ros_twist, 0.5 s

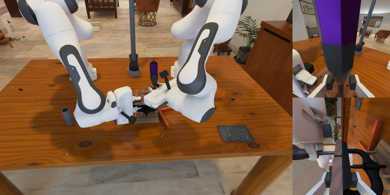R 496 16 133, -35 94 0, 0 0 -100, 34. L 474 94 208, -80 -59 -11, -59 80 7, 30. Camera 1118 3 669, -78 6 -63, 7 100 1

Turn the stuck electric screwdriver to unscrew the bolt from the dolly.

right_twist: {linear: {x: 0.000, y: 0.000, z: 0.000}, angular: {x: 0.00, y: 0.00, z: 0.00}}
right_gripper: {position: 0.000}
left_twist: {linear: {x: -0.001, y: 0.001, z: 0.000}, angular: {x: 0.01, y: 0.02, z: -0.28}}
left_gripper: {position: 0.000}
